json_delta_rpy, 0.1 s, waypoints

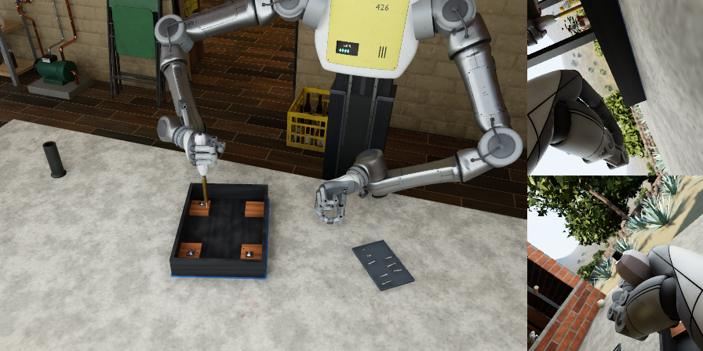R 560 -267 232, -8 100 4, 100 8 4, 0, tips 23 66 114, 22 44 69, 6 43 69, -11 40 64. L 574 19 74, 95 18 -25, -20 98 -8, 0, tips 19 -47 122, 20 -55 124, 7 -47 73, -11 -45 64. Base. Camera 1455 127 863, -77 -25 -59, -32 95 0

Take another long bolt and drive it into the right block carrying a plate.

{"right": {"position": {"x": -0.2, "y": 0.2, "z": 0.1}, "rotation": {"roll": -0.5, "pitch": -0.1, "yaw": 0.1}, "thumb": {"thumb_x": 1.2, "thumb_y": 3.4, "thumb_z": -3.0}, "index": {"index_x": 0.0, "index_y": 6.9, "index_z": -6.9}, "middle": {"middle_x": -0.4, "middle_y": 5.2, "middle_z": -3.7}, "ring": {"ring_x": -0.3, "ring_y": 7.7, "ring_z": -6.3}}, "left": {"position": {"x": -0.4, "y": 0.5, "z": 0.1}, "rotation": {"roll": -0.1, "pitch": 0.0, "yaw": 0.0}, "thumb": {"thumb_x": 2.0, "thumb_y": -14.9, "thumb_z": -7.0}, "index": {"index_x": 2.9, "index_y": 14.0, "index_z": -9.0}, "middle": {"middle_x": -0.1, "middle_y": 0.0, "middle_z": -0.1}, "ring": {"ring_x": 0.0, "ring_y": 0.5, "ring_z": 0.3}}, "base": {"forward": 0.0, "left": 0.8, "turn_left": 0.0}}
